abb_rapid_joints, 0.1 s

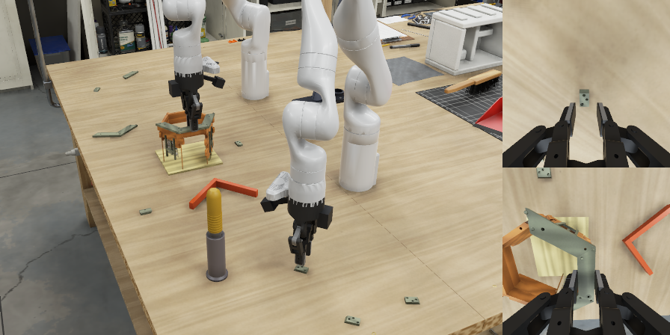R joints 29 44 -33 79 24 63 114, 432 71 151, 0 3 -100, 3 100 3, 22. L joints -31 34 12 116 -13 31 101, 366 579 54, 0 0 -100, -76 -66 0, 30. Camera 864 1395 827, -36 -78 -51, -91 42 0
T_ROB_R: MoveAbsJ [28.6,43.8,-32.8,78.8,23.7,63.3,113.8], vmax, fine, tool0;
T_ROB_R: g_MoveTo 22.0;
T_ROB_L: MoveAbsJ [-30.7,34.3,12.0,115.8,-13.0,30.9,100.7], vmax, fine, tool0;
T_ROB_L: g_MoveTo 30.0;

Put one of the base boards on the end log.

T_ROB_R: MoveAbsJ [28.7,44.1,-32.7,79.0,23.8,62.8,113.6], vmax, fine, tool0;
T_ROB_R: g_MoveTo 0.3;
